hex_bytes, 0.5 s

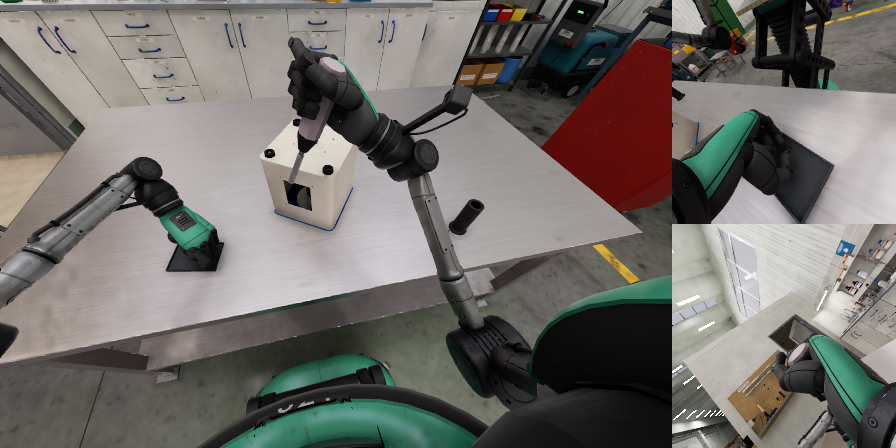R -59 105 289, -81 -36 -46, -33 -37 87, 0, tips 36 65 102, 20 36 70, 5 35 71, -9 30 68, -21 28 67. L -317 504 247, -10 98 -17, -86 0 50, 4, tips 17 -33 107, 18 -61 108, 6 -43 74, -10 -40 66, -22 -39 59. Base. Camera 509, 3 81 59, 100 -3 0

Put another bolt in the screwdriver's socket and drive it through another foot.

800800800800800800FFF80080080080F8007FF8008008008008008008008008007F57F6855800800800F70800800800800800800800800800800800800800800800800800800
